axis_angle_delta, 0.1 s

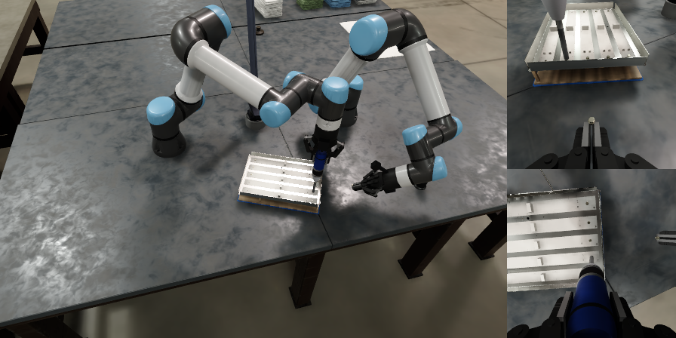R 495 103 233, 1 -1 -100, 50 86 0, 38. L 534 268 71, -39 -70 -60, -87 49 -1, 2. Camera 1227 -321 1076, -65 16 -74, 24 97 0

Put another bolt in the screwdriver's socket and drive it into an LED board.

right position: 0.0 0.1 2.8; rotation: 0.76 0.63 -0.14 0.1; gripper: 0.0
left position: 0.0 0.0 0.0; gripper: 0.0
